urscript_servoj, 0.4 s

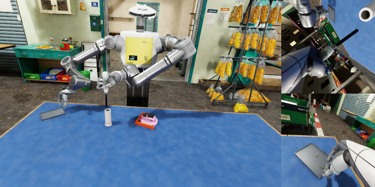R joints 10 63 -37 120 32 -115 173, 452 -521 47, 28 -14 -95, -55 -83 -4, 0, tips 18 39 122, 19 64 124, 7 47 80, -11 44 71. L joints 93 28 -111 101 -31 -47 42, 647 -176 295, 97 -23 -6, 24 96 13, 0, tips 19 -52 133, 17 -66 134, 7 -42 79, -10 -39 75. Torso joints 725. Base. Camera 1391 39 628, -90 -1 -43, -3 100 5
servoj([0.1802, 1.1055, -0.6395, 2.0988, 0.5571, -2.0114, 3.0120]) # right
rq_move(254) # right
set_thumb([0.018, 0.039, 0.122]) # right
set_index([0.019, 0.064, 0.124]) # right
set_middle([0.007, 0.047, 0.080]) # right
set_ring([-0.011, 0.044, 0.071]) # right
servoj([1.6241, 0.4907, -1.9306, 1.7709, -0.5361, -0.8207, 0.7307]) # left
rq_move(255) # left
set_thumb([0.019, -0.052, 0.133]) # left
set_index([0.017, -0.066, 0.134]) # left
set_middle([0.007, -0.042, 0.079]) # left
set_ring([-0.010, -0.039, 0.075]) # left
set_torso([0.725])
set_base([0.000, 0.000, 0.0000])

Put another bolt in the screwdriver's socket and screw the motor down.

servoj([0.1804, 1.1055, -0.6403, 2.0984, 0.5561, -2.0104, 3.0126]) # right
rq_move(255) # right
set_index([0.019, 0.063, 0.124]) # right
servoj([1.7669, 0.5026, -1.9084, 1.6957, -0.3398, -0.7528, 0.7290]) # left
rq_move(254) # left
set_thumb([0.019, -0.053, 0.132]) # left
set_index([0.017, -0.064, 0.133]) # left
set_middle([0.007, -0.043, 0.075]) # left
set_ring([-0.010, -0.042, 0.069]) # left
set_torso([0.726])
